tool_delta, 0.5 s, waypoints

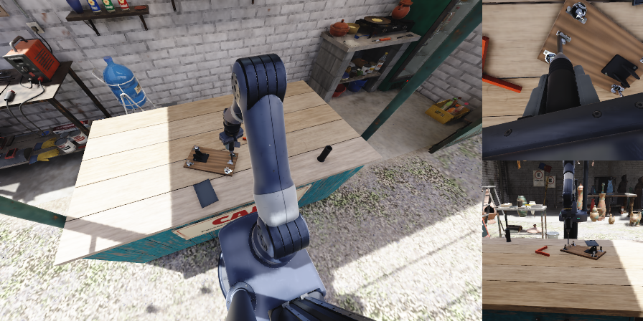R -55 660 551, -9 99 13, -82 0 -57, 33. Base. Camera 1604, 0 82 57, 100 0 0

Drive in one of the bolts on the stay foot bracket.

R501500507499501500467
